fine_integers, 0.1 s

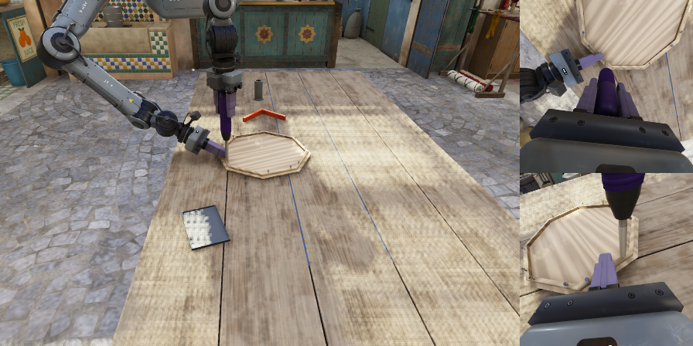R 416 -33 37, 47 76 -44, 85 -52 0, 0. L 453 -32 200, -1 -1 -100, 86 51 -1, 34. Base. Camera 1377 -333 595, -77 35 -54, 41 91 1
41644,-3274,3663,-20101,-11255,-12531,0,45313,-3189,20039,-15489,-27259,170,3403,0,0,0

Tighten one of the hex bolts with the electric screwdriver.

41422,-3382,3181,-20214,-11335,-12394,5,45373,-3165,19748,-15549,-27348,72,126,5,8,-1
